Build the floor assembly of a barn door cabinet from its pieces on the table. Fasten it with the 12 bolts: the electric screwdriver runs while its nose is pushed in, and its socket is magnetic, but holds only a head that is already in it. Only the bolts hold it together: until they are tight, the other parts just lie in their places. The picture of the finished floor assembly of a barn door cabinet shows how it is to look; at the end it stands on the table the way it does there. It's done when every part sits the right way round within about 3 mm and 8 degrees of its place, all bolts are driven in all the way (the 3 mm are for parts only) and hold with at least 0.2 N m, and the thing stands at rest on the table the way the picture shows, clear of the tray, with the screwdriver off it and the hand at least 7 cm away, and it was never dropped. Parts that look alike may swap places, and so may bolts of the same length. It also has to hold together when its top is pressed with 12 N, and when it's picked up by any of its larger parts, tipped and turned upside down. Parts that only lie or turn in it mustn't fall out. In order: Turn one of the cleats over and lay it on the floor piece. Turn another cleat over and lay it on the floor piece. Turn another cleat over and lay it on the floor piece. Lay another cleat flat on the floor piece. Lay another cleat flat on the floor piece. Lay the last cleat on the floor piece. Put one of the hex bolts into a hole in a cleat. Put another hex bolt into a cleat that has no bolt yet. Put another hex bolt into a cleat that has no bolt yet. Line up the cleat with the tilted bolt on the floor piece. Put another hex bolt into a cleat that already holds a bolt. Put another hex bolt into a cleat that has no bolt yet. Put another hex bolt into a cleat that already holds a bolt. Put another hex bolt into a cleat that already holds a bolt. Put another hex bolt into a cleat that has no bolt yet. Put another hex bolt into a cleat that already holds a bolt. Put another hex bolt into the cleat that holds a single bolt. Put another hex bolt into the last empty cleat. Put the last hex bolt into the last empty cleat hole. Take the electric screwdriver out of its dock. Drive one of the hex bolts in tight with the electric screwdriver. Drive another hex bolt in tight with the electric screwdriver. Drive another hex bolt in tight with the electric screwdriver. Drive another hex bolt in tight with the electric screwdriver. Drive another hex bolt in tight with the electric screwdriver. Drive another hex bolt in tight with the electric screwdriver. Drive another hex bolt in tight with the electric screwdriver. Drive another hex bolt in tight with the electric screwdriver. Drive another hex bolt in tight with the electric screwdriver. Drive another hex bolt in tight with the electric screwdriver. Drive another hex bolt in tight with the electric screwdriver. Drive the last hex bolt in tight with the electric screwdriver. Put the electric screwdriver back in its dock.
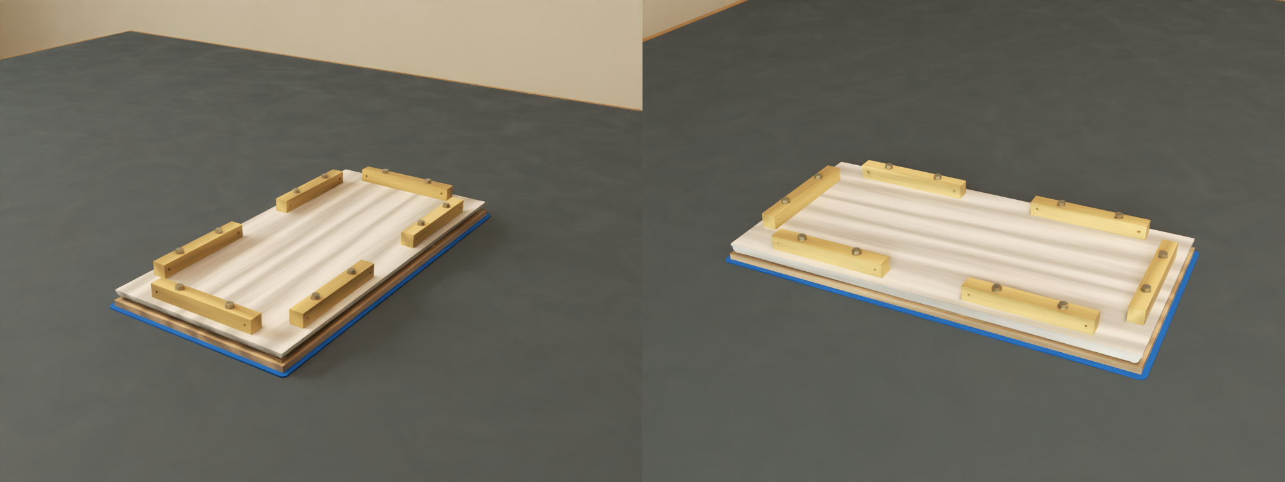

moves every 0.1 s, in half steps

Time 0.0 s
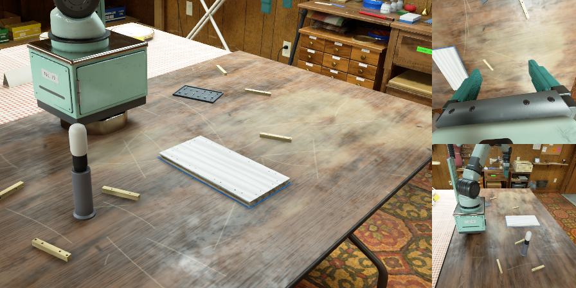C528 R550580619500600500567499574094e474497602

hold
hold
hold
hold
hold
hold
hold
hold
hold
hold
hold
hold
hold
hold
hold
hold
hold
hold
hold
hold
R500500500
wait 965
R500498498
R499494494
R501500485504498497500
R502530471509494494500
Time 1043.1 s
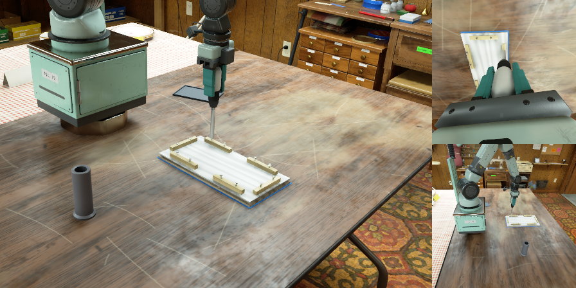C528 R506621558500600500557500582035e467492573

R498508500
R498508500
hold
hold
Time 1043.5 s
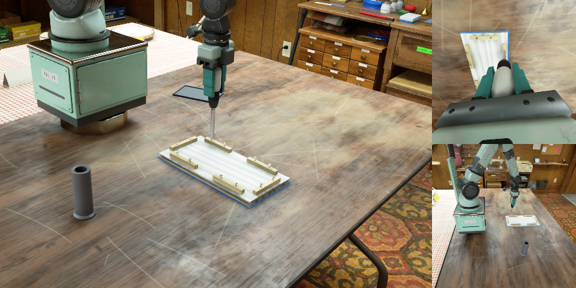C528 R507621558500600500557500582035e467493573

R498508500
hold
hold
hold
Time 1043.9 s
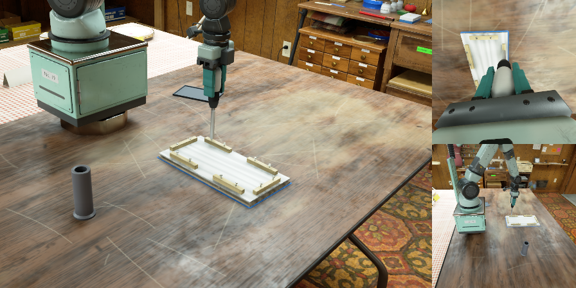C528 R507621558500600500557500582035e467493573

hold
hold
hold
hold
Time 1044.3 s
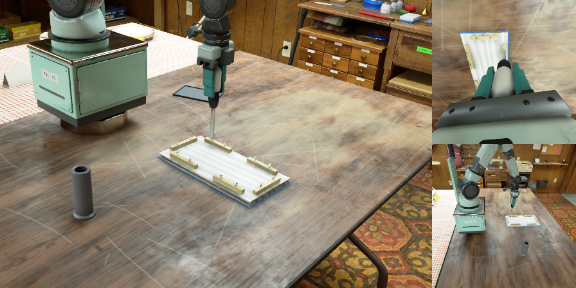C528 R507621558500600500557500582035e468493573

hold
hold
hold
hold
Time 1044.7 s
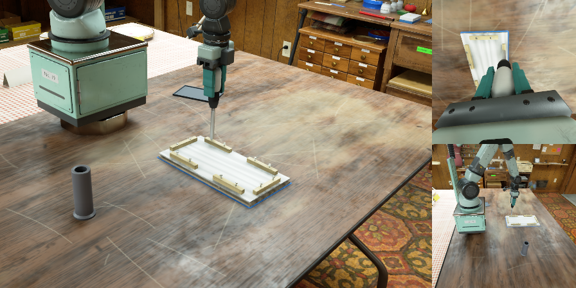C528 R507621558500600500557500582035e468493573

hold
hold
hold
hold
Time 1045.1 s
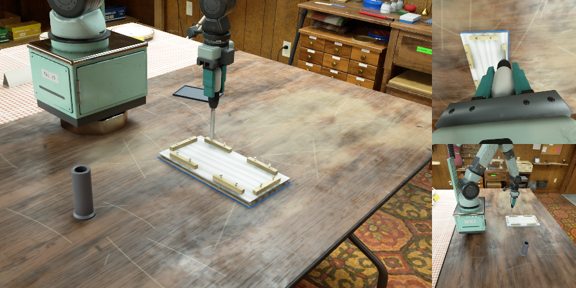C528 R507622558500600500557500582035e468493573

hold
hold
hold
hold
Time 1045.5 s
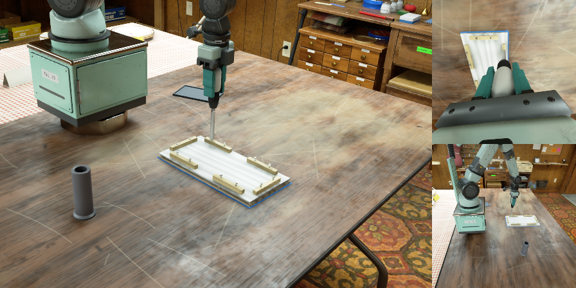C528 R507622558500600500557500582035e468493573

hold
R498508500
hold
R498508502
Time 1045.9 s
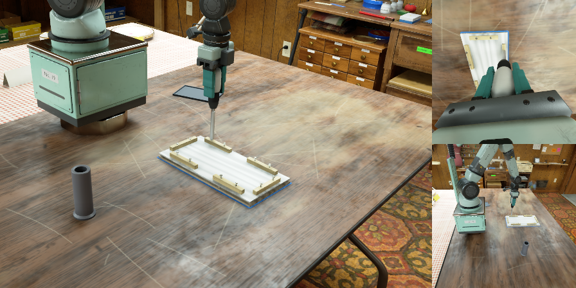C528 R507622558500600500557500582035e468493573

hold
hold
hold
hold
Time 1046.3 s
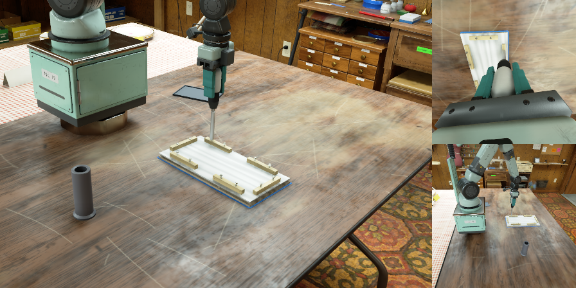C528 R507622558500600500557500582035e468493573

hold
hold
hold
R500506500
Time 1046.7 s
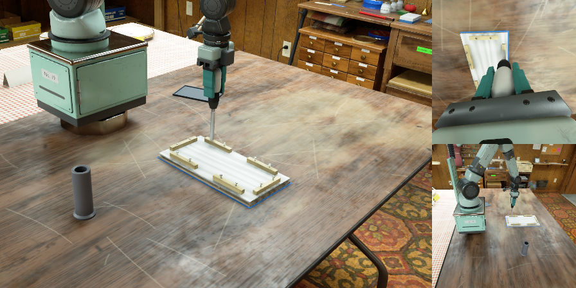C528 R507622558500600500557500582035e468493573

hold
hold
hold
hold
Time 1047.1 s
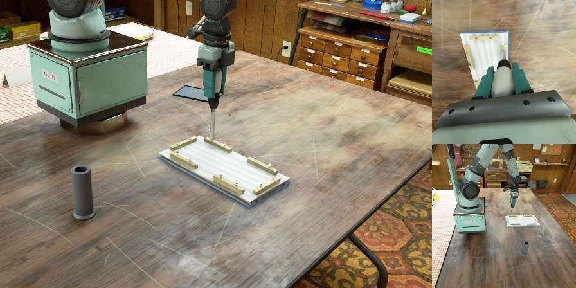C528 R507622558500600500557500582035e468493573

hold
hold
R498508500
hold
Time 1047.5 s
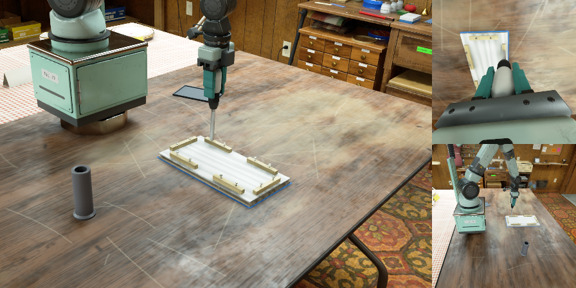C528 R507622558500600500557500582035e468493573

R500506500
hold
hold
hold
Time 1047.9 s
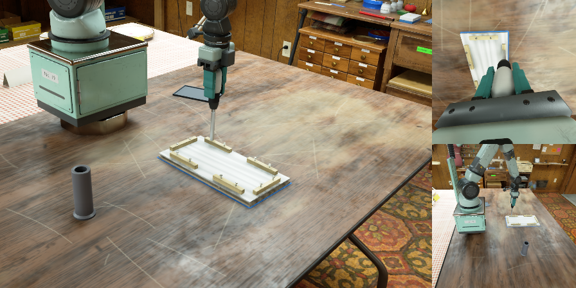C528 R507622558500600500557500582035e468493573

R498506500
hold
R498508500
hold
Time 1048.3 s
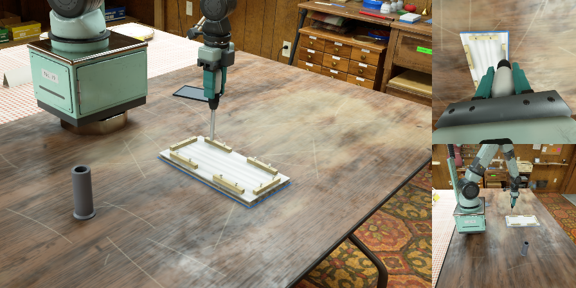C528 R507622558500600500557500582035e468493573

hold
hold
hold
R496506501
hold
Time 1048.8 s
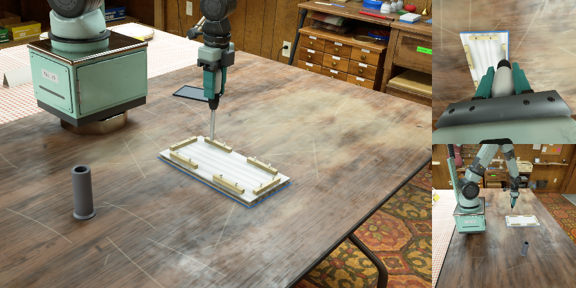C528 R507622558500600500557500582035e468493572

hold
hold
hold
hold
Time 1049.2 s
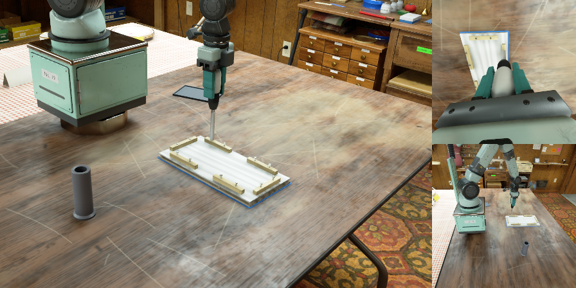C528 R507622558500600500557500582035e468493572

hold
hold
hold
hold
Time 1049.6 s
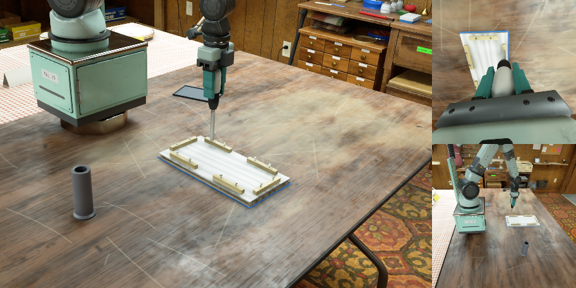C528 R507622558500600500557500582035e468493572

R498506500
R500500500
R502490500
R502480500
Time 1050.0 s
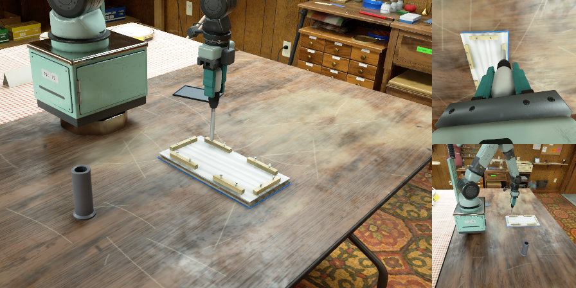C528 R507621558500600500557500582035e468493573

R502474498
R513472485e491492508
R527480472
R538488466
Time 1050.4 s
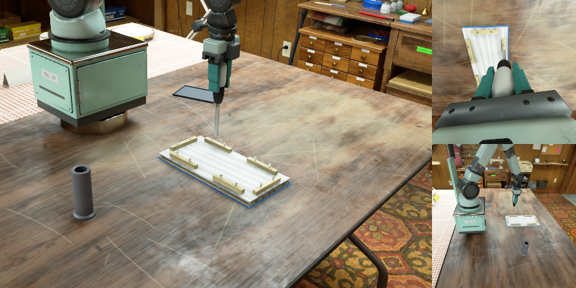C528 R510617554499600500557500582035e466492574

R539494468
R529498474
R521500482
R512502489
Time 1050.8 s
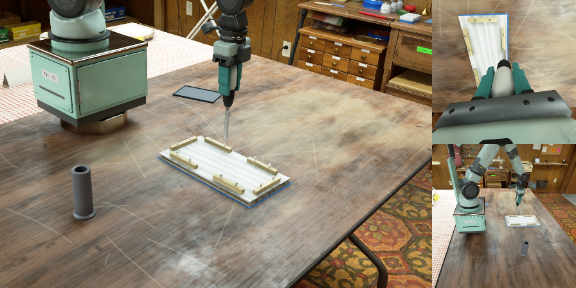C528 R516617549499600500557500582035e470495571

hold
hold
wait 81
R498500500
R495504503
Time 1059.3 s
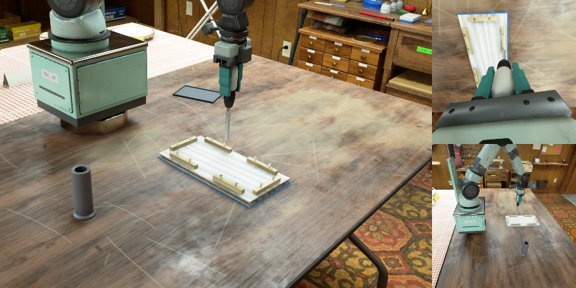C528 R516617549499600500557500582035e470495571

R491506506
R493506505
R496504503
R500504500
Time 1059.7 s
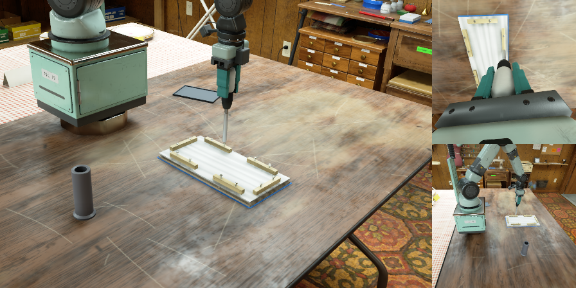C528 R515618550500600500557500582035e470495571

R500504500
hold
R500502500
R500504502
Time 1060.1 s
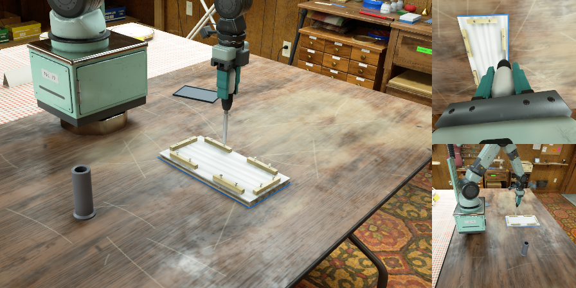C528 R515619550499600500557500582035e471495571

hold
R498504500
hold
R498506498
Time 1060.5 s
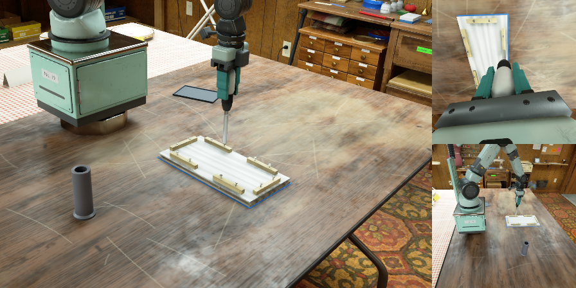C528 R515620550500600500557500582035e471496570

R498508498
hold
R496508501
hold
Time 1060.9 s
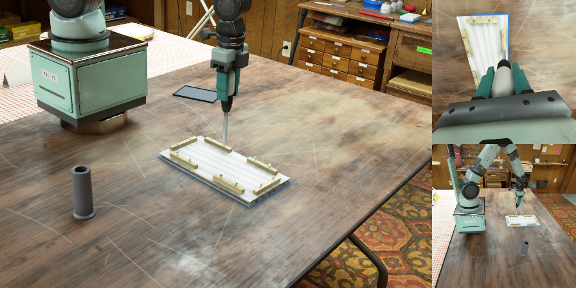C528 R515620550500600500557500582035e471496570

hold
R498504500
hold
hold
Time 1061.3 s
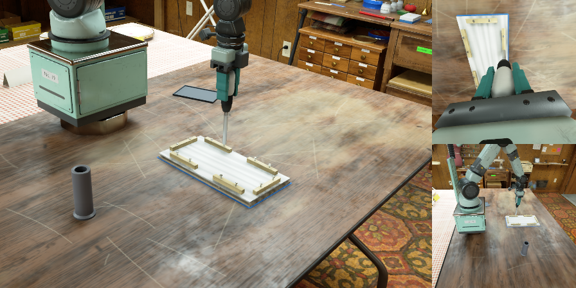C528 R515620550500600500557500582035e471496570

hold
hold
hold
hold
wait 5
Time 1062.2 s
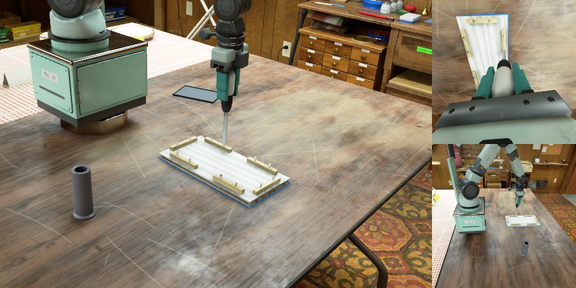C528 R515620550500600500557500582035e471496570

hold
hold
R498506500
R500508500
R498510500
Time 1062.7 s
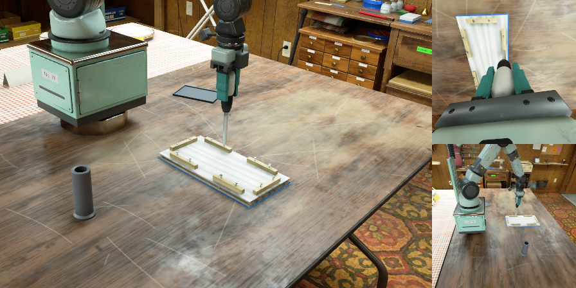C528 R515621550500600500557500582035e471496570

R498510500
hold
hold
hold
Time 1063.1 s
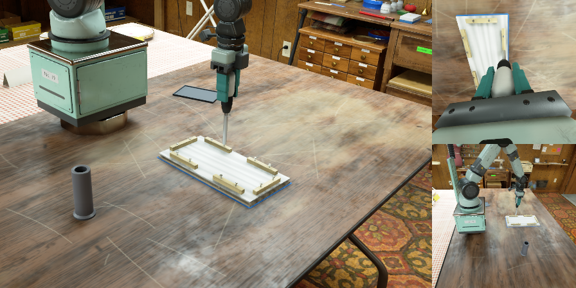C528 R515621550500600500557500582035e472496570

hold
R498508500
hold
R498508500
